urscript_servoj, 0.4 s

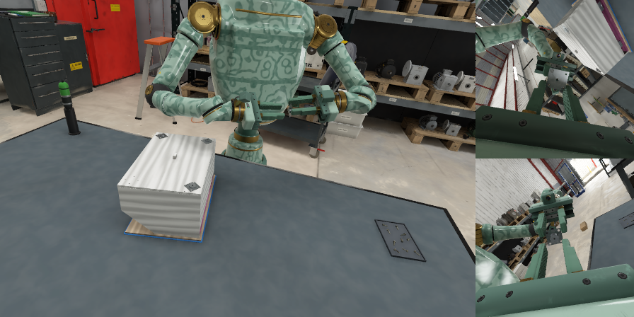R joints 23 33 -33 107 136 -62 -28, 398 -33 294, 0 100 0, 87 -1 -50, 27. L joints 40 34 -45 104 135 -65 -18, 411 7 316, -12 -98 -16, 87 -3 -50, 31. Torso joints 384. Base. Camera 1129 -365 574, -83 24 -51, 23 97 10
servoj([0.4041, 0.5847, -0.5715, 1.8712, 2.3715, -1.0905, -0.4804]) # right
rq_move(192) # right
servoj([0.7066, 0.5982, -0.7829, 1.8120, 2.3615, -1.1400, -0.3065]) # left
rq_move(184) # left
set_torso([0.384])
set_base([0.000, 0.000, 0.0000])

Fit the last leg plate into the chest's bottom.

servoj([0.4058, 0.5651, -0.5801, 1.8661, 2.3557, -1.0819, -0.4855]) # right
servoj([0.7070, 0.5991, -0.7831, 1.8121, 2.3621, -1.1406, -0.3058]) # left
rq_move(197) # left
set_base([0.000, 0.000, -0.0001])
